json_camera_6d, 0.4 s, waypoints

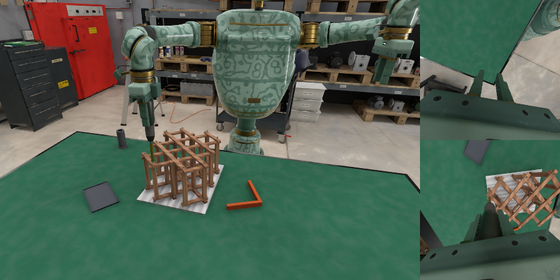R -189 -62 745, 0 89 46, 15 -46 88, 34. L 552 -197 783, -1 89 47, 3 -46 88, 26. Base. Camera 628, 2 -88 -47
{"right": {"position": [-0.189, -0.062, 0.745], "rotation": [-0.989, -0.063, 0.131, 0.145, -0.460, 0.876], "gripper": 0.034}, "left": {"position": [0.552, -0.197, 0.783], "rotation": [-0.999, -0.027, 0.020, 0.031, -0.465, 0.885], "gripper": 0.026}, "base": [0.000, 0.000, 0.000]}

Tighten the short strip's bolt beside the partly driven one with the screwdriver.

{"right": {"position": [-0.189, -0.060, 0.747], "rotation": [-0.989, -0.063, 0.130, 0.145, -0.460, 0.876], "gripper": 0.024}, "left": {"position": [0.552, -0.197, 0.783], "rotation": [-0.999, -0.028, 0.020, 0.031, -0.464, 0.885], "gripper": 0.026}, "base": [0.000, 0.000, 0.000]}
